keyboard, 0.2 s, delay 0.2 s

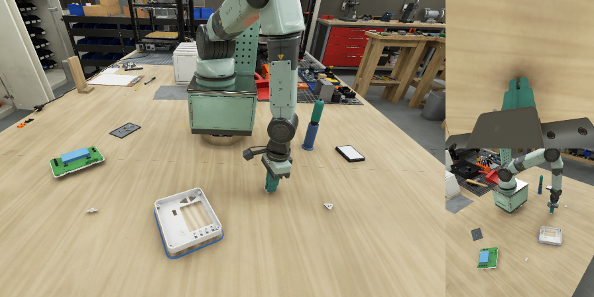R 166 517 539, 0 100 1, 26 1 -97, 4. Camera 534, 1 57 82, 100 -2 0

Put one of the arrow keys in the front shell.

> r8 w1 x1
